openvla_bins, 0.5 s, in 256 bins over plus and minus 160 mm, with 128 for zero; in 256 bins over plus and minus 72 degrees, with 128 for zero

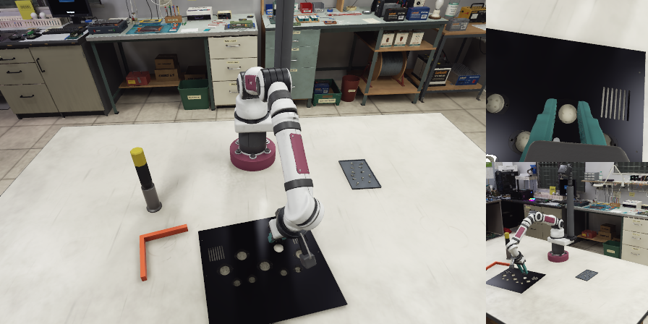R 90 193 758, -9 43 90, 96 -19 19, 23. Camera 675, -3 -78 -62

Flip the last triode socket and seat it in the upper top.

130 134 131 128 131 130 0
